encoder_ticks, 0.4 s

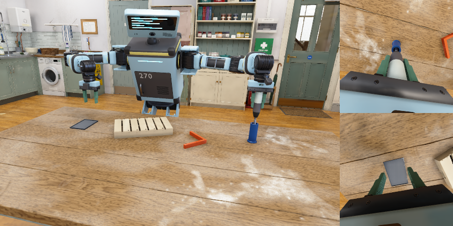R joints 117 60 -93 118 88 -87 57, 448 -284 133, 0 0 -100, -1 100 0, 60. L joints 111 72 -71 60 82 -100 -12, 485 658 196, 0 0 -100, 1 -100 0, 35. Torso joints 392. Base. Camera 1623 489 491, -93 -22 -31, -24 97 2
3381,2734,988,3388,3047,1060,2698,60,3310,2870,1240,2732,2979,912,1908,35,392,0,0,2048

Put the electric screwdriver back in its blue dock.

3381,2735,988,3389,3047,1060,2698,60,3267,2874,1238,2738,2991,953,1911,25,393,0,0,2048
